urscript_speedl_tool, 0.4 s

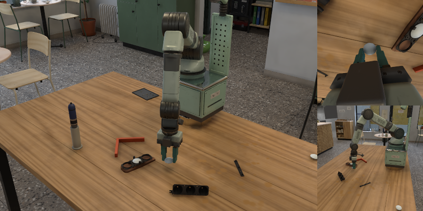R 33 836 1184, -1 100 -4, -94 0 34, 36. Camera 883, -1 45 89, 100 1 0

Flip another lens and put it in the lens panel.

speedl(in_tool([-0.021, 0.177, -0.031, -0.01, -0.08, 0.97]), a=5)
rq_move(162)
